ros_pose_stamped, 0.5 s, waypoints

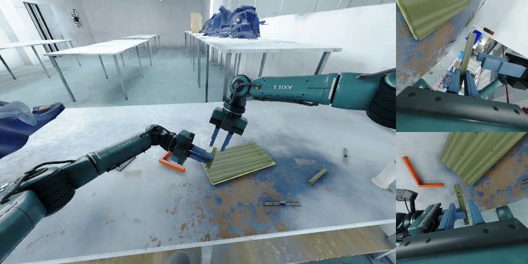R 512 -120 933, -12 32 -94, -42 -87 -24, 31. L 475 -81 907, -42 -88 -24, 12 -32 94, 11. Base. Camera 117 -9 1271, 82 -8 -57, -10 -99 0
right_pose: {position: {x: 0.5116, y: -0.1196, z: 0.9329}, orientation: {x: -0.964, y: 0.204, z: 0.093, w: 0.145}}
right_gripper: {position: 0.0306}
left_pose: {position: {x: 0.4749, y: -0.0813, z: 0.9072}, orientation: {x: 0.784, y: -0.078, z: -0.211, w: 0.579}}
left_gripper: {position: 0.0114}
base: {forward: 0.0000, left: 0.0000, turn_left: 0.000}

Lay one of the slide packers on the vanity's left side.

right_pose: {position: {x: 0.5062, y: -0.1051, z: 0.9043}, orientation: {x: -0.964, y: 0.203, z: 0.092, w: 0.145}}
left_gripper: {position: 0.0004}
base: {forward: 0.0000, left: -0.0002, turn_left: 0.000}
